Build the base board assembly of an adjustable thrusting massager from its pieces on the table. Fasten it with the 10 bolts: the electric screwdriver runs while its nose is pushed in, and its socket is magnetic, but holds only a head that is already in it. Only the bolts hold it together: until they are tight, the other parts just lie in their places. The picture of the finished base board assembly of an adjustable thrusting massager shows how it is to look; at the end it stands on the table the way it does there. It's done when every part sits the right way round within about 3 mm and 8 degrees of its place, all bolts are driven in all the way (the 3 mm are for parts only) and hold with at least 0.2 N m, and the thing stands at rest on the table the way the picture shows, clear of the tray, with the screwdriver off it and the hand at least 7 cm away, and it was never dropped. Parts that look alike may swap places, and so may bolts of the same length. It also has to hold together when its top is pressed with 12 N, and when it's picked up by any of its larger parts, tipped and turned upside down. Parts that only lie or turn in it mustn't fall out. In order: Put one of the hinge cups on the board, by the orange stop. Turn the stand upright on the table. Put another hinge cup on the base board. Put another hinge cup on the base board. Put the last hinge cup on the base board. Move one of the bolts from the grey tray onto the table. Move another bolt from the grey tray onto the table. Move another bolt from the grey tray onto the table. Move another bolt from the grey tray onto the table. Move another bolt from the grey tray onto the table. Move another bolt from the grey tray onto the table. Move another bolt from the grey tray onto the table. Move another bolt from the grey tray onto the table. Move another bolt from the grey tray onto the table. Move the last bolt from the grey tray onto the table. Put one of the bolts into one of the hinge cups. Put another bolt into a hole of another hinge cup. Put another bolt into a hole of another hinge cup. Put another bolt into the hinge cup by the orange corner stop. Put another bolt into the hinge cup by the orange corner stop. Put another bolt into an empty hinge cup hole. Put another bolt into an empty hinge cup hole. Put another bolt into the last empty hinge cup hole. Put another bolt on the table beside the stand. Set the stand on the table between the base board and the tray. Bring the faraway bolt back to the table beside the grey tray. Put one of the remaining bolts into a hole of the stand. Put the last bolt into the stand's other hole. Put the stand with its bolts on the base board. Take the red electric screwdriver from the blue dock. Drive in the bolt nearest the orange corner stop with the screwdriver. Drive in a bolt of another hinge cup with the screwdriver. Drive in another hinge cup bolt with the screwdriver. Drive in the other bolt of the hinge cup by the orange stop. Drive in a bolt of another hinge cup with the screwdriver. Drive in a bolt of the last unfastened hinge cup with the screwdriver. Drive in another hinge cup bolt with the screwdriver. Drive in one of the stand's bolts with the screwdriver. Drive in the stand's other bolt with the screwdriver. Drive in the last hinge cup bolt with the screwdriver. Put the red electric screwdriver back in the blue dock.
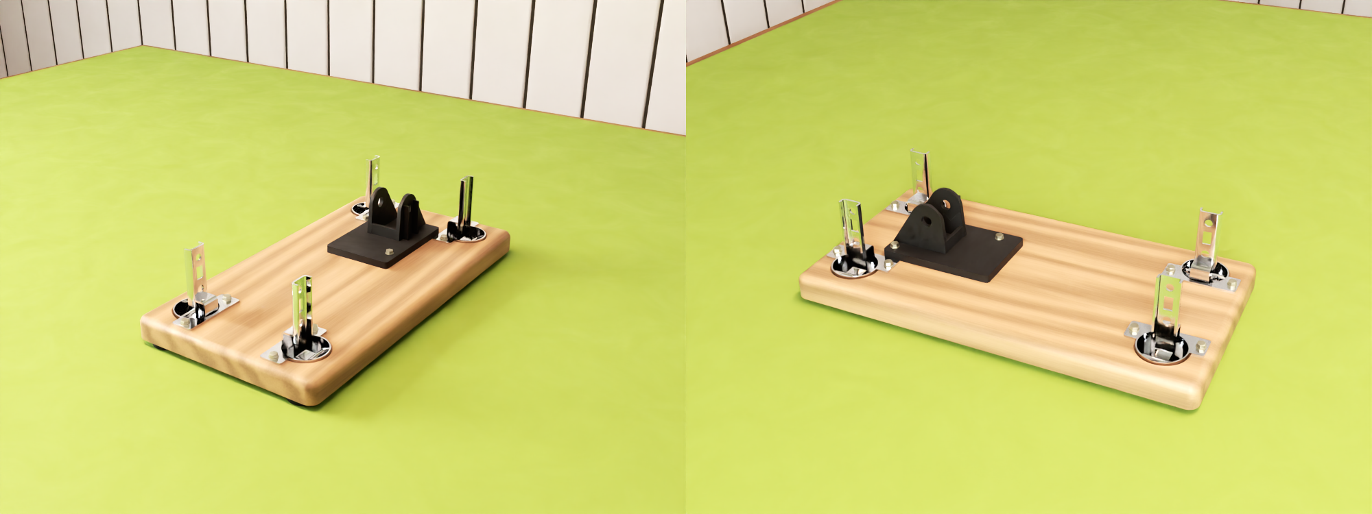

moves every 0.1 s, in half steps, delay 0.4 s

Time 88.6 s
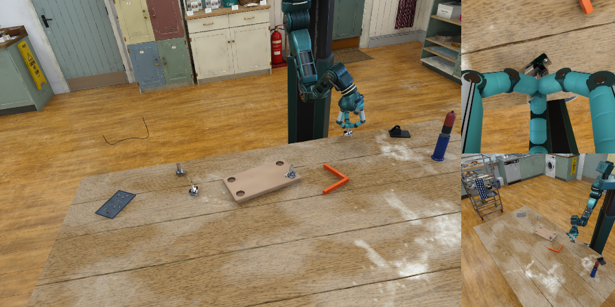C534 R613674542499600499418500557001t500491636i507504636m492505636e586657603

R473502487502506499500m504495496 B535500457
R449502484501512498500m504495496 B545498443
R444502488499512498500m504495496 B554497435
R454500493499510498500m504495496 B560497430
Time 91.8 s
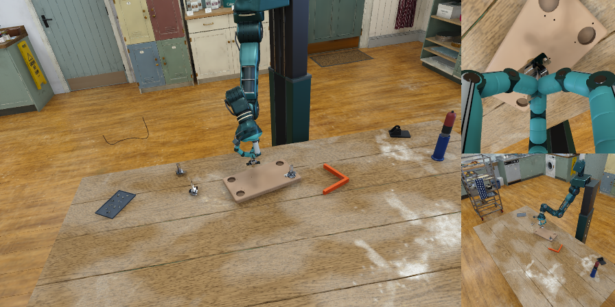C534 R508675505500600499451501587001t500491635i507504636m492505636e510657572

R547530546502482499500m504495496
R549528546502482499500i498498498m504495496
R551528543500482500500i498498498m503495496
R551528543500482500500i498498498m503495496
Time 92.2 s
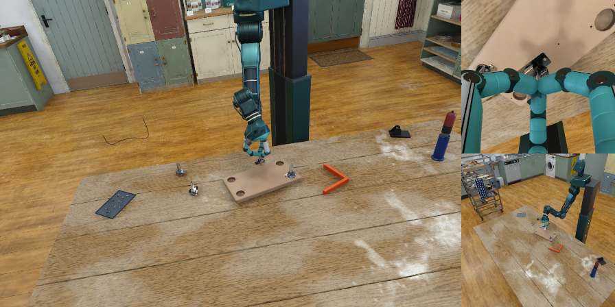C534 R517681513500600499441501581001t500491635i507504636m492505636e514662581

R547528544502482499500i498498498m503495496
R541526538502484499500i498498498m504495496
R532522530500488500500i498498498m504495496
R520516519i498498498m504495496
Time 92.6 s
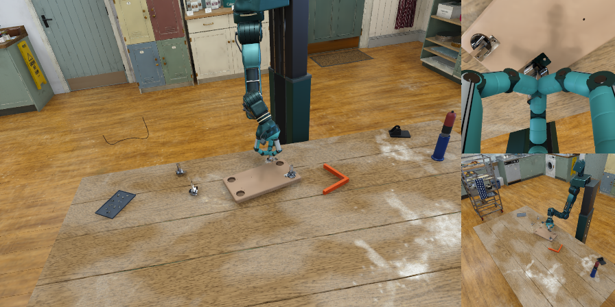C534 R528687523500600500430500572001t500491635i507504636m492505636e518666591

R509514510501496498500i498498498m504495496
R502512501i498498498m504495496
R498508501i498498498m504495496
Ri498498498m504495496
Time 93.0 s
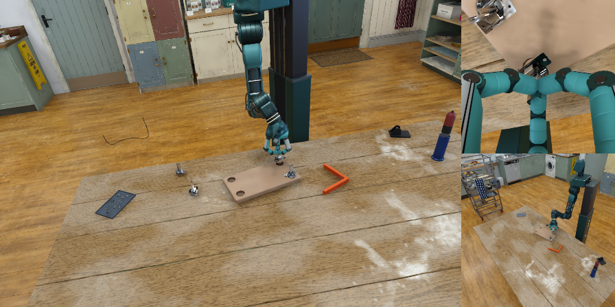C534 R537693531499600500422499563001t500491635i507504636m492505636e520668599

R500500500i498498498m504495496
Rt500504498i498498498m504495496
Ri498498498m504495496
R500500500i498498498m504495496
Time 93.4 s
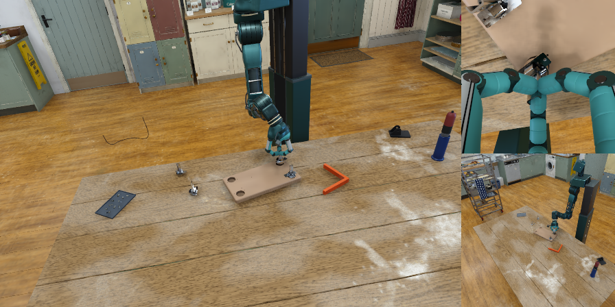C534 R538695533500600501421500562001t500491635i507504636m492505636e520668601

Rt500503498i498498498m504495496
Ri498498498m504495496
Ri498498498m504495496
Ri498498498m504495496
Ri498498498m504495496
Ri498498499m504495497
Ri498498499m504495497
Ri498498499m504495497
Ri498498498m504495496
Ri498498498m504495496
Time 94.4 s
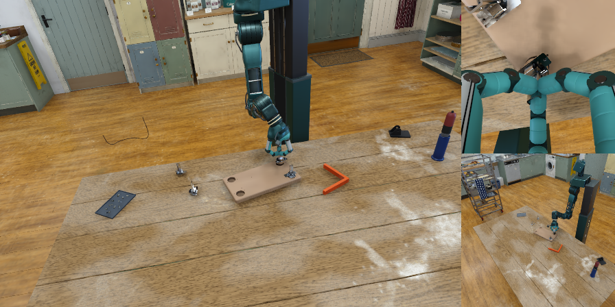C534 R538695533500600501421500562001t500491635i507504636m492505636e520668601

Ri498497498m503495496
Ri498497498m503495496
Ri498497498m503495496
Ri498497498m504495496
Ri498497498m504495496
Ri498497498m504495496
Ri498497498m504495496
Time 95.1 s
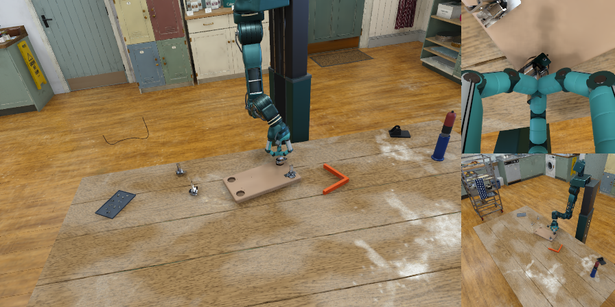C534 R538695533500600501421500562001t500491636i507504636m492505636e520668601

R500502500503504503500i498497498m504495496
R499504498510508505500i498497498m504495496
R499506498514512506500i498497498m504495496
R501506496517514507500i498497498m504495496
R501506496517514507500i498497498m504495496
R501504496517514507500i498497498m504495496
R501504498512510507500i498497498m504495496
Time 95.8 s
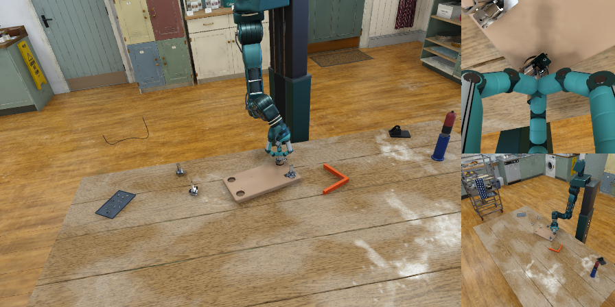C534 R538696533498600504423496564001t500491636i507504636m492505636e520668600

R500504500505504503500i498497498m504495496
R500504500i498497498m504495496
R500504500i498497498m504495496
R501502498500500500500i498497498m504495496
